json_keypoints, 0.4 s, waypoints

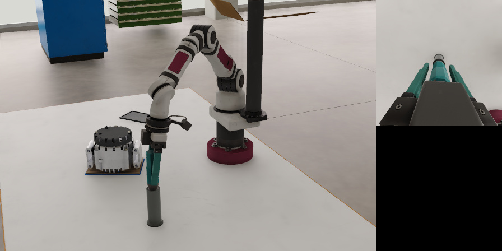R 397 336 910, 15 -1 -99, -10 -99 -1, 52. Camera 748 1583 1561, -32 -87 -36, -93 36 -2
{"arm": {"points": [378.5, 337.2, 1028.5, 400.7, 372.5, 910.3, 393.2, 300.4, 909.5]}}

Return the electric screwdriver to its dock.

{"arm": {"points": [378.2, 337.6, 1034.0, 400.4, 374.0, 915.6, 392.6, 298.5, 915.3]}}
